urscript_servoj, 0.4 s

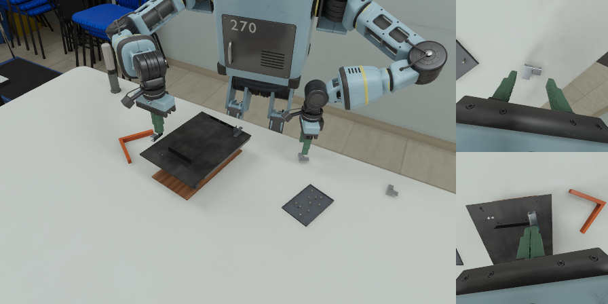R joints 80 31 -66 87 -111 98 63, 523 -181 194, 1 1 -100, -22 -98 -2, 0. L joints 82 59 -108 129 -123 71 4, 290 247 70, 0 0 -100, -96 -28 0, 56. Torso joints 492. Base. Camera 1220 262 826, -71 -22 -67, -32 95 3
servoj([1.3910, 0.5435, -1.1537, 1.5244, -1.9411, 1.7135, 1.0947]) # right
rq_move(255) # right
servoj([1.4383, 1.0259, -1.8778, 2.2573, -2.1426, 1.2364, 0.0765]) # left
rq_move(126) # left
set_torso([0.492])
set_base([0.000, 0.000, 0.0000])

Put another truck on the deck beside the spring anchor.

servoj([1.3404, 0.5292, -1.1751, 1.4476, -1.9918, 1.6516, 1.1437]) # right
servoj([1.4490, 1.0263, -1.9127, 2.2459, -2.1593, 1.2077, 0.0776]) # left
set_base([0.000, 0.000, -0.0001])
